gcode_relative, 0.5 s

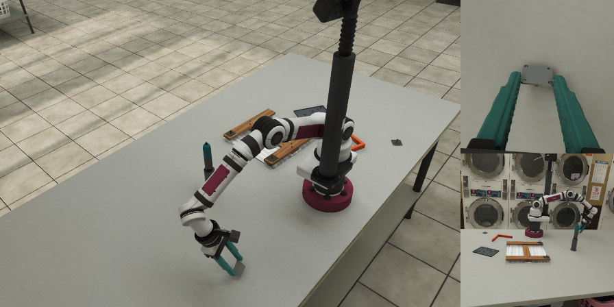R 28 448 44, -28 -29 -91, -28 94 -21, 37. Camera -442 906 975, 55 -55 -62, -73 -68 -5

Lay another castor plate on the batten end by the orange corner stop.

G91 G1 X-1.5 Y0.5 Z0.7 A-0.2 B-24.0 C-13.7 S33.5
